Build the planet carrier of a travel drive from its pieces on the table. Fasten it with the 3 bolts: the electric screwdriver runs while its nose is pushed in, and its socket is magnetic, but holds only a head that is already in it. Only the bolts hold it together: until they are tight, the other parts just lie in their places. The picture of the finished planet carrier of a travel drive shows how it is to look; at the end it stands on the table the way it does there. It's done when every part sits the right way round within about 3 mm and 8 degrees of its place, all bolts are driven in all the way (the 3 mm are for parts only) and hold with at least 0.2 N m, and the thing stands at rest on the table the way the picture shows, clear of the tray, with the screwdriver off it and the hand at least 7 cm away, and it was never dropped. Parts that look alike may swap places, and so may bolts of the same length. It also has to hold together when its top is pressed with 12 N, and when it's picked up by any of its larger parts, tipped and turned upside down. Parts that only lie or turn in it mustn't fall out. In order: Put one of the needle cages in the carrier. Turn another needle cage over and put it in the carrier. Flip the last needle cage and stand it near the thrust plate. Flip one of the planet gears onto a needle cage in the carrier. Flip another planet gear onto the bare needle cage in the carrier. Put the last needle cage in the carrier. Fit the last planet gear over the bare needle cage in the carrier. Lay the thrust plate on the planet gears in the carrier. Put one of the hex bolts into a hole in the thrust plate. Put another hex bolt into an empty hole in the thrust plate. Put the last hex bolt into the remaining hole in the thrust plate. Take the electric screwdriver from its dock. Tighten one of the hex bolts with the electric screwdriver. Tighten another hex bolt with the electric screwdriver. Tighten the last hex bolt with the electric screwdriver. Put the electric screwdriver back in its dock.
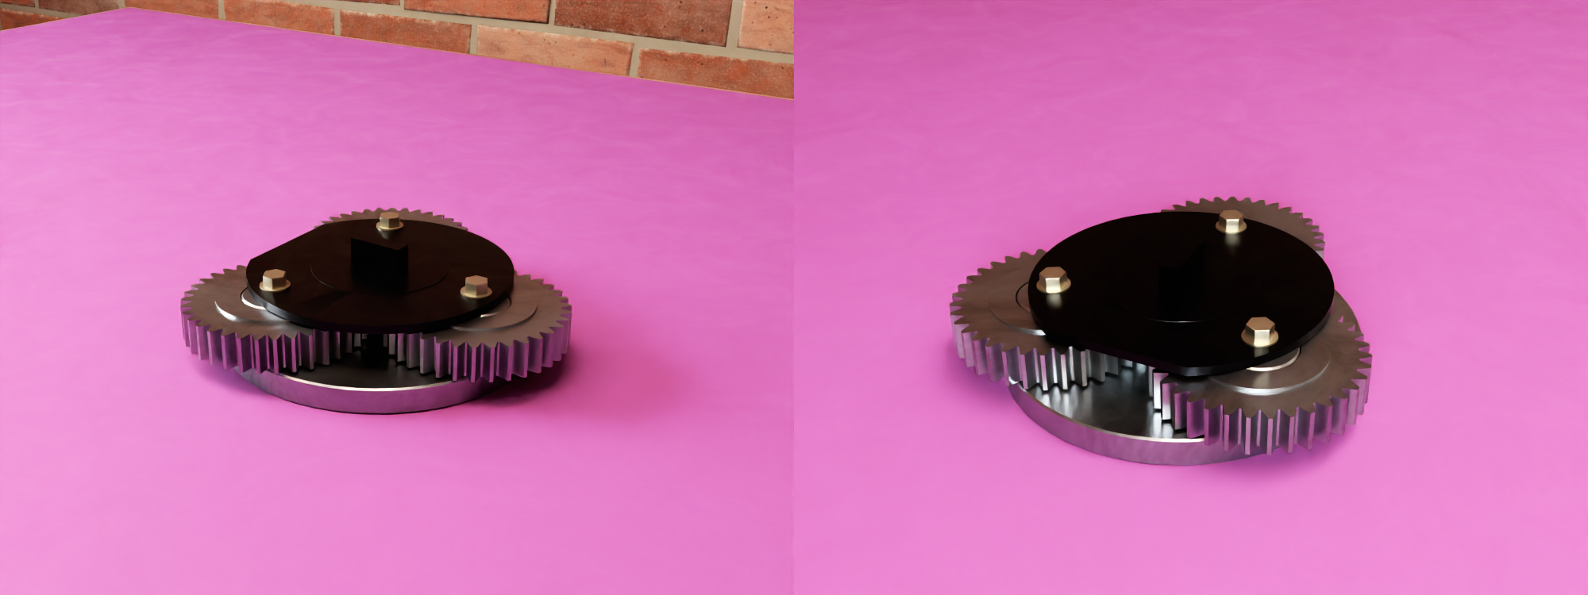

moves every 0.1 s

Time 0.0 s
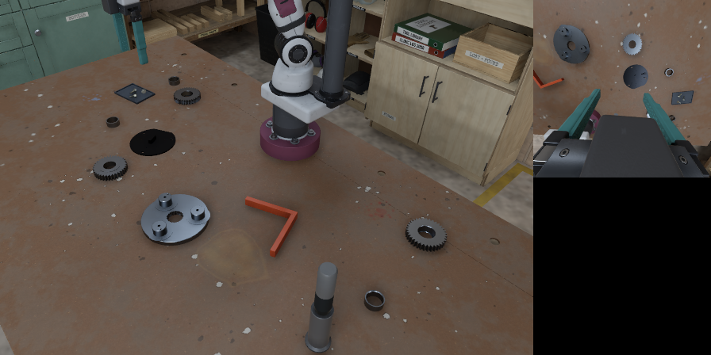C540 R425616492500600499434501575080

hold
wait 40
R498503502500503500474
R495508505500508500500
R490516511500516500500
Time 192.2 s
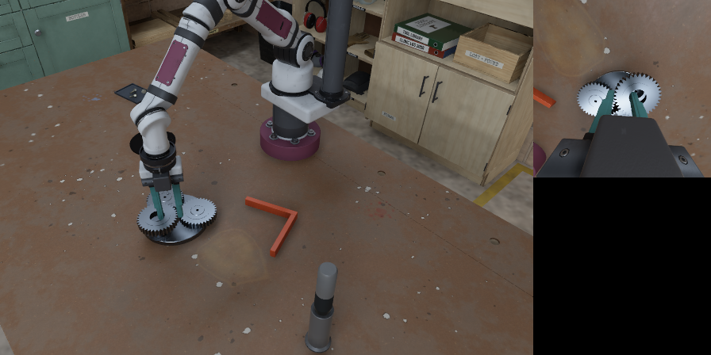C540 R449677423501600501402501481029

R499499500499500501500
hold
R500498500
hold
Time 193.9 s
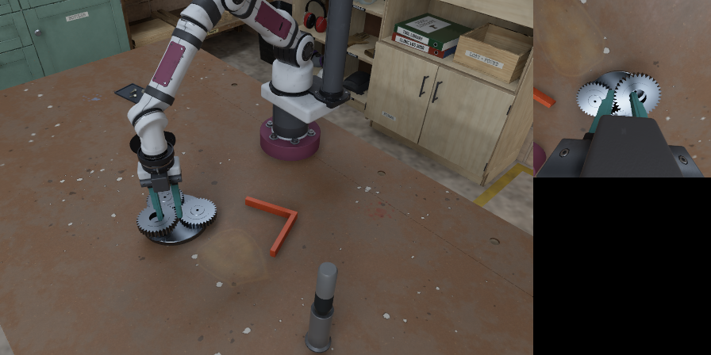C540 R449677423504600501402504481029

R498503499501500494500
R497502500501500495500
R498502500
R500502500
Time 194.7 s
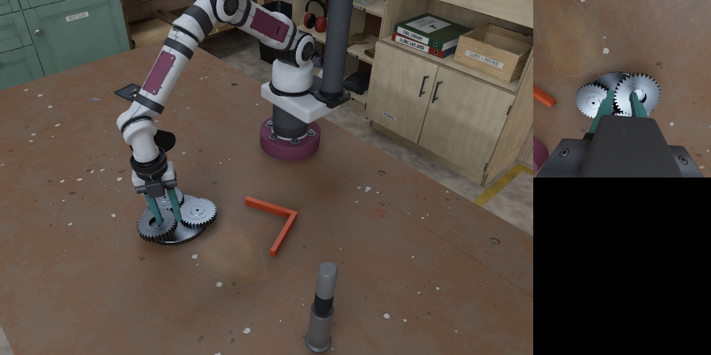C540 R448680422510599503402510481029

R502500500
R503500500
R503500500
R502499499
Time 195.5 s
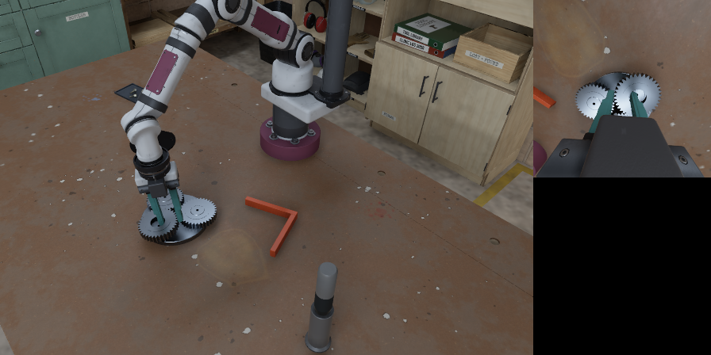C540 R449680423508600501402509481029

R502500502500500502500
R502500502500500503500
R502501501499501505500
R502501500499501505500
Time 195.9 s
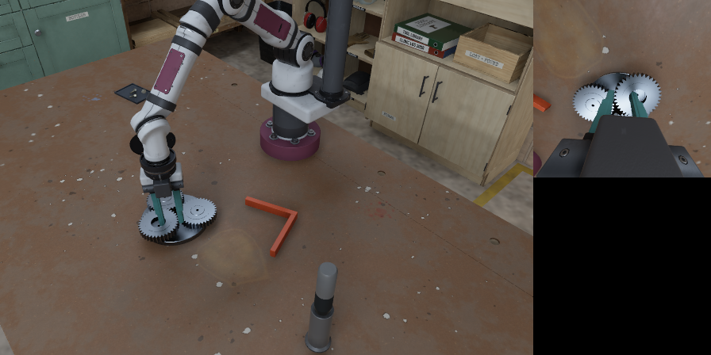C540 R449681423501600500402501481029

R502501500500500503500
R501501499
R501501500
R501501500
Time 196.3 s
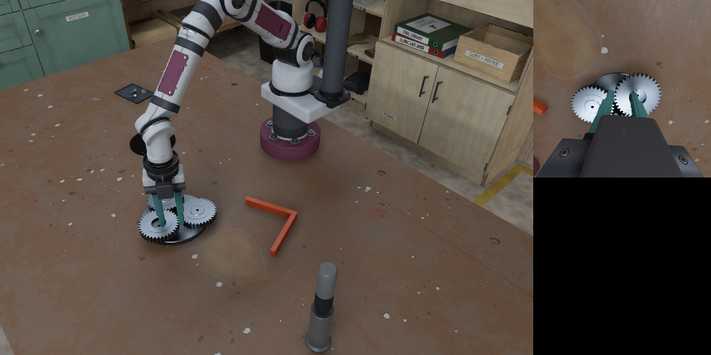C540 R449682423499600500402499481029

hold
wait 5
R501499500500500500508
hold
R501499500500500499514
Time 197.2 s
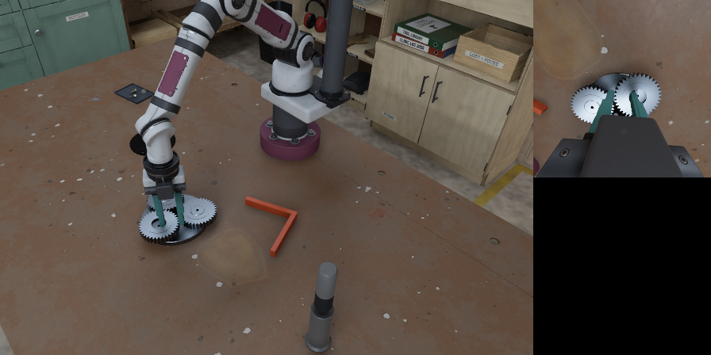C540 R449682423499600500402499481030

R501501500
R500502501500500499489
hold
R500500500
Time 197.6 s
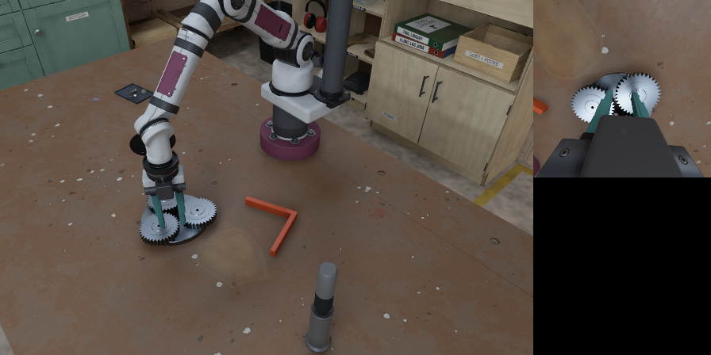C540 R450683423500600500402501481032

hold
R500500500500500500505
hold
R499500500500500500505
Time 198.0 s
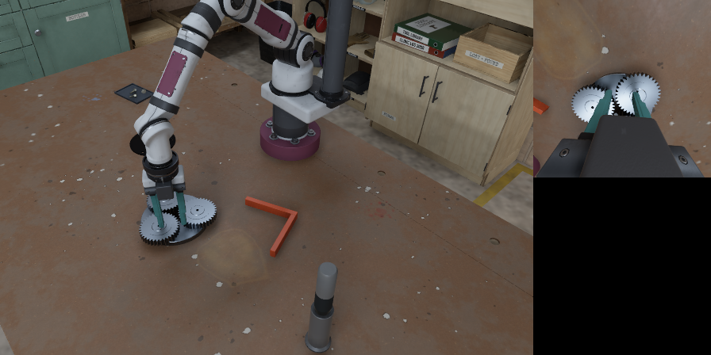C540 R450683423501600500402501481037

R499499500
R500497500
R501493500
R501489500
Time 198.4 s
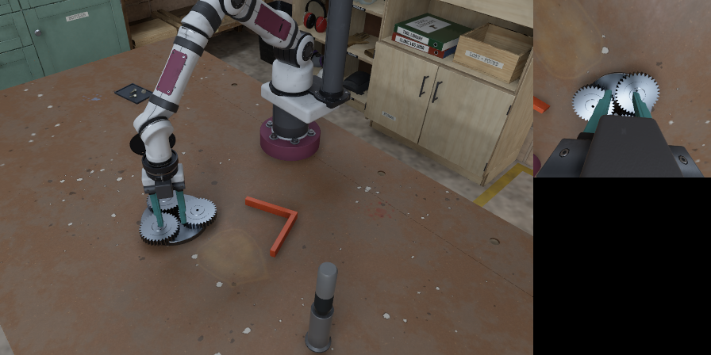C540 R450681423500600500402500481038

R500487500
R500485500
R500487499
R500491499
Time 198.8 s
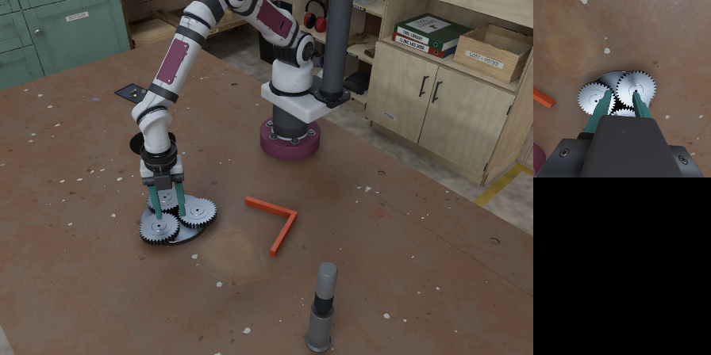C540 R450676423500600500402500481038

R499495500
R499497500
hold
hold
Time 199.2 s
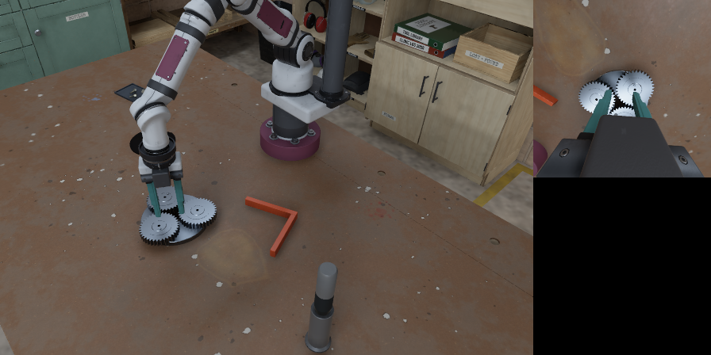C540 R449674423501600500402501481038

R500500500
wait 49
R500500500500500500492
R498500504
R496501510500502500500
R492501521500504500500
R488501533500506500500
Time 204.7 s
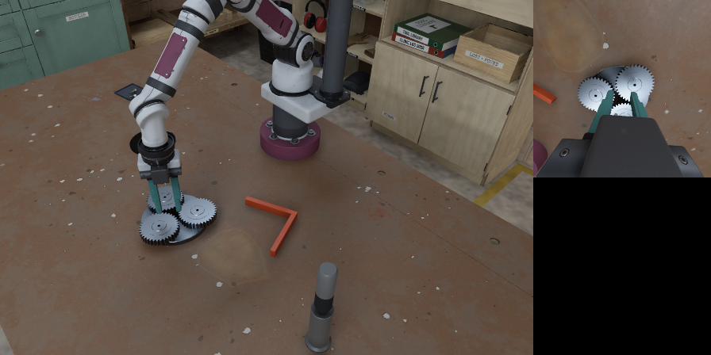C540 R448674427501600500401501484030

R484501543500508500500
R483503550501509500500
R482503552501509500500
R482501551501509500500
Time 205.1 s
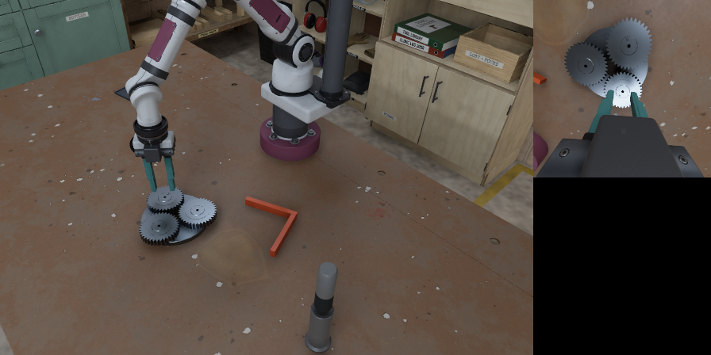C540 R442675443501600499400501494030

R483501550501510500500
R486502551501510501500
R485503552502509501500
R484504552502509500500
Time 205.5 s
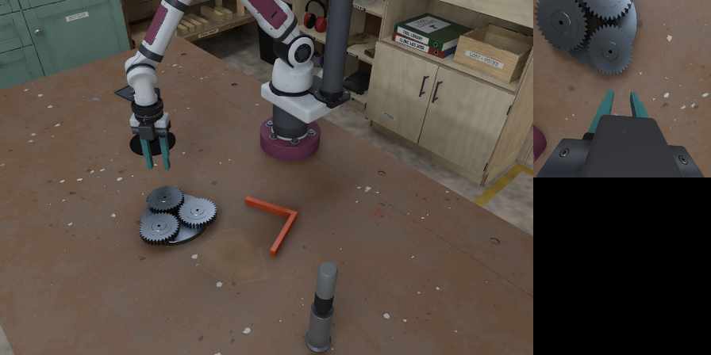C540 R435676467500600499400500509030

R482504552501510500500
R482503552501510500500
R482502553502509500500
R482501554502509500500
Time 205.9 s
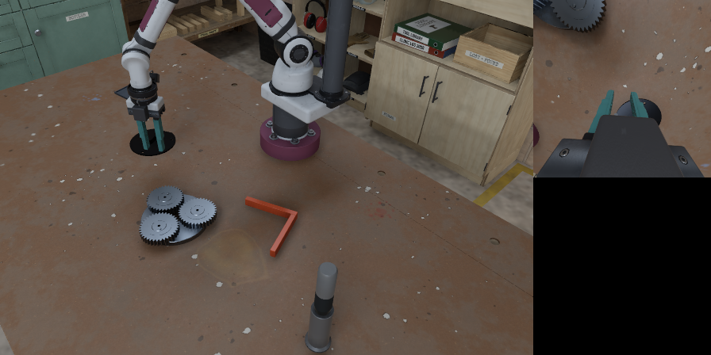C540 R428677488501600499403501522030

R482501552501509501500
R482502549501509501500
R485504540502508500500
R489506530502506500500
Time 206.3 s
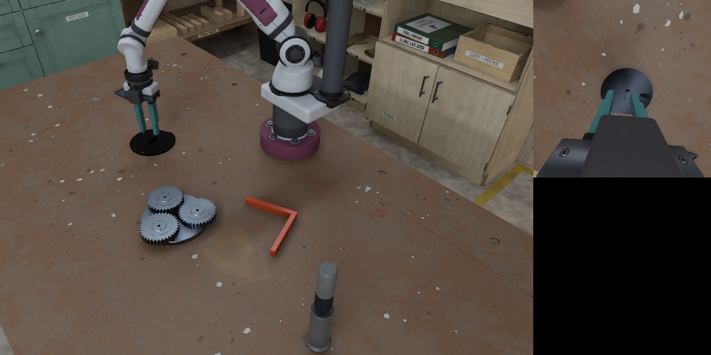C540 R422678506501600498406501533030

R494505519
R498504509501502501500
R500503502
hold
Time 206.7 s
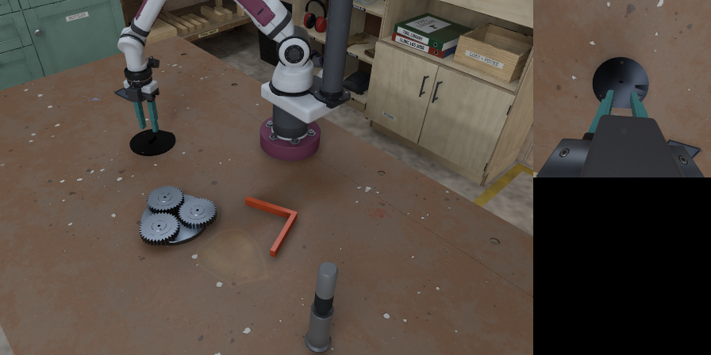C540 R420680512500600499407500538030

R500500500
hold
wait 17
R500501500
R500503499500499500500
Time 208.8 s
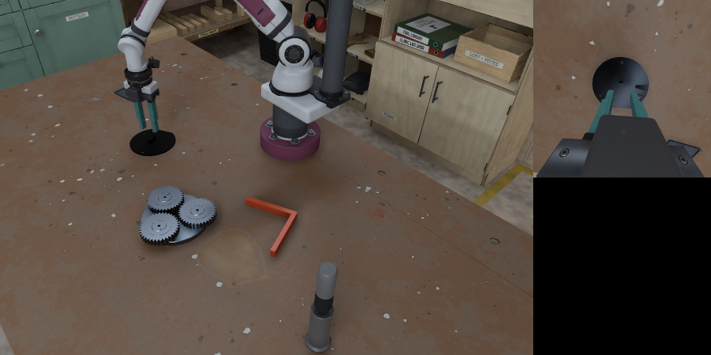C540 R420680512500600500407500538030

R500506499
R500510499500498500500
R501513499
R501514499500498500500
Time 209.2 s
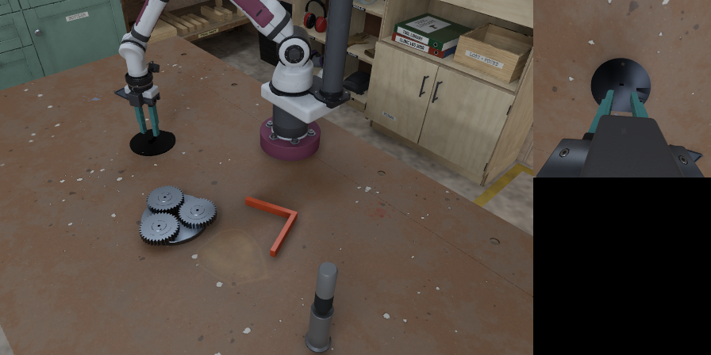C540 R420684512500600500407500536030

R501512499
R501510499
R501508499
R501506499
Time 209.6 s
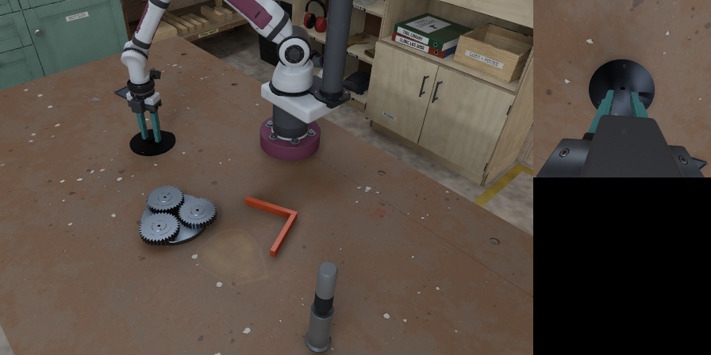C540 R420688511500600500406500535030

hold
R500501500
hold
R500500500500500500470
hold
